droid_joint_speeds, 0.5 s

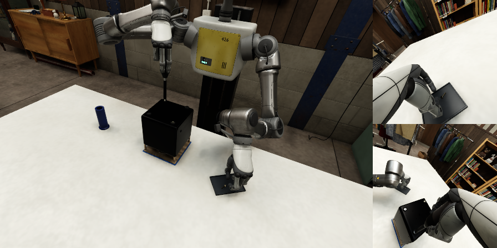R joints 79 50 -41 131 75 -96 62, 543 -61 334, 0 -1 -100, 87 50 -1, 27, tips 15 27 134, 26 70 136, 6 70 135, -12 47 60. L joints 29 25 -20 107 6 -99 63, 672 279 31, 7 -12 -99, -84 -54 0, 6, tips 17 -35 122, 18 -67 124, 7 -47 80, -11 -44 71. Torso joints 616. Base. Camera 1117 276 599, -73 -30 -62, -43 90 7

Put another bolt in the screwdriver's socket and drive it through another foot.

[-0.03, 0.00, -0.02, 0.01, -0.03, 0.01, 0.00, 0.88, -0.002, 0.000, 0.000, 0.000, 0.000, 0.000, 0.001, 0.003, 0.003, 0.000, 0.000, 0.000, 0.00, 0.00, 0.00, 0.00, 0.00, 0.00, 0.00, 0.94, 0.000, 0.000, 0.000, 0.000, 0.000, 0.000, 0.000, 0.000, 0.000, 0.000, 0.000, 0.000, 0.000, 0.000, 0.000, 0.000]
